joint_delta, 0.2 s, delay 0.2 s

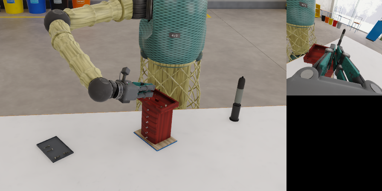R joints 93 42 73 81 -12 -88 -104, 727 -116 272, -62 73 -29, 76 65 -2, 6. Torso joints 662. Base. Camera 1823 -93 854, -87 -4 -49, -6 100 3

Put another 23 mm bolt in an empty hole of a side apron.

R438450539495573534497494 T507 B500500500
